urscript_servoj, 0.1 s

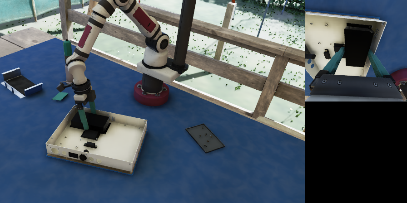R joints 16 39 109 2 45 -150, 355 -64 44, -6 16 -98, -93 -36 0, 74. Camera 969 546 768, -71 -39 -58, -54 84 9
servoj([0.2794, 0.6761, 1.9106, 0.0370, 0.7800, -2.6107])
rq_move(20)

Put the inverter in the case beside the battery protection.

servoj([0.2795, 0.6295, 1.9102, 0.0092, 0.8343, -2.6098])
